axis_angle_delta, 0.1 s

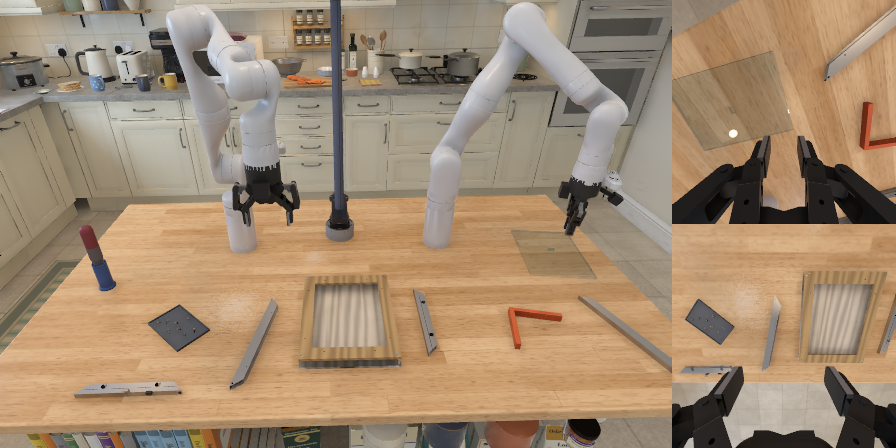R 427 -170 317, 0 0 -100, 0 100 0, 85. L 259 646 179, 1 -3 -100, 92 -38 2, 31. Camera 1246 -22 798, -86 1 -52, 2 100 -2

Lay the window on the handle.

right position: 0.0 0.0 0.0
left position: -4.6 1.8 -1.7; rotation: 0.16 0.05 0.99 6.1; gripper: 3.0
